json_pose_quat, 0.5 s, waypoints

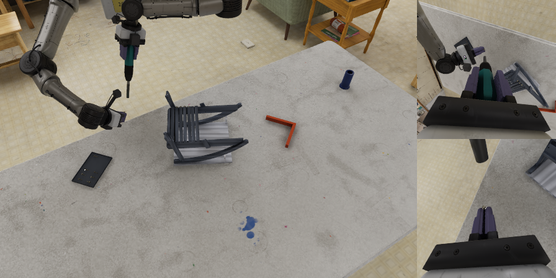R 489 -161 118, -51 51 -69, 70 71 0, 2. L 401 -80 341, 18 -31 -93, -26 90 -35, 30. Base. Camera 1458 -31 1064, -62 14 -77, 25 97 -2
{"right": {"position": [0.489, -0.161, 0.118], "rotation": [0.365, -0.350, -0.850, -0.151], "gripper": 0.002}, "left": {"position": [0.401, -0.080, 0.341], "rotation": [0.065, -0.147, 0.972, -0.172], "gripper": 0.030}, "base": [0.000, 0.000, 0.000]}

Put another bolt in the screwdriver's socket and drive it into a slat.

{"right": {"position": [0.489, -0.161, 0.119], "gripper": 0.004}, "left": {"position": [0.407, -0.092, 0.303], "rotation": [0.057, -0.118, 0.976, -0.175], "gripper": 0.000}}
